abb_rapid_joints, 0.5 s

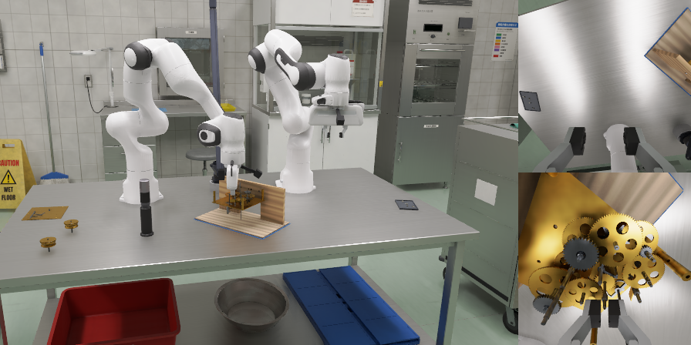R joints 10 14 30 136 -12 33 -28, 449 -32 140, 0 0 -100, 97 -24 0, 7. L joints -53 -31 50 135 25 68 -31, 499 341 349, 0 1 -100, -23 -97 -1, 38. Camera 2079 -364 663, -93 25 -26, 25 97 2
T_ROB_R: MoveAbsJ [9.5,13.7,29.6,135.7,-11.7,32.6,-27.7], vmax, fine, tool0;
T_ROB_R: g_MoveTo 7.1;
T_ROB_L: MoveAbsJ [-53.4,-31.3,50.0,135.5,25.2,67.9,-31.4], vmax, fine, tool0;
T_ROB_L: g_MoveTo 37.8;

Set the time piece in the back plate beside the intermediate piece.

T_ROB_R: MoveAbsJ [8.3,9.9,31.2,135.5,-8.0,35.9,-30.4], vmax, fine, tool0;
T_ROB_R: g_MoveTo 8.5;
